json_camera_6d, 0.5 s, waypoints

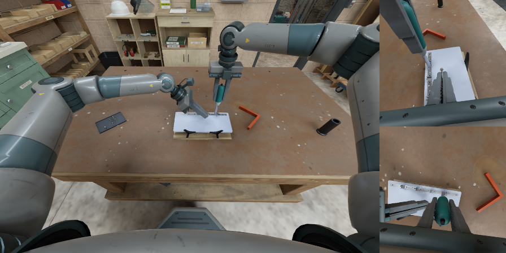R 144 -142 635, -1 64 77, 100 1 0, 32. L 80 -60 666, 70 46 54, -1 77 -64, 3. Base. Camera 559, 0 -64 -77
{"right": {"position": [0.144, -0.142, 0.635], "rotation": [0.009, -0.769, 0.640, 1.000, 0.012, 0.000], "gripper": 0.032}, "left": {"position": [0.080, -0.060, 0.666], "rotation": [0.715, -0.441, -0.542, -0.011, 0.768, -0.640], "gripper": 0.003}, "base": [0.000, 0.000, 0.000]}

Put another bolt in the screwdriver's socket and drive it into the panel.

{"right": {"position": [0.144, -0.140, 0.639], "rotation": [0.010, -0.770, 0.638, 1.000, 0.010, -0.003], "gripper": 0.000}, "left": {"position": [0.082, -0.042, 0.687], "rotation": [0.706, -0.446, -0.549, -0.009, 0.770, -0.637], "gripper": 0.000}, "base": [0.000, 0.000, -0.001]}
